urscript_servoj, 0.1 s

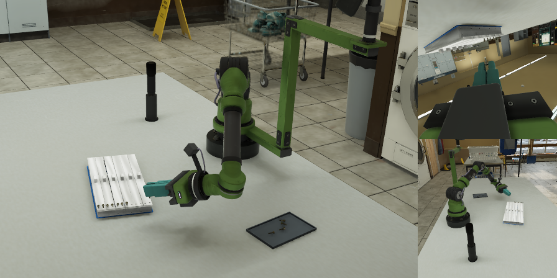R joints -55 61 3 72 -103 115 -80, 414 276 848, 56 -77 -30, 81 58 2, 6. Camera 950 1445 1538, -47 -79 -40, -87 50 3
servoj([-0.9634, 1.0611, 0.0453, 1.2524, -1.7979, 1.9999, -1.3922])
rq_move(238)

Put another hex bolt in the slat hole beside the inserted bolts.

servoj([-0.9306, 1.0760, 0.0231, 1.3806, -1.9555, 1.8895, -1.2617])
rq_move(255)
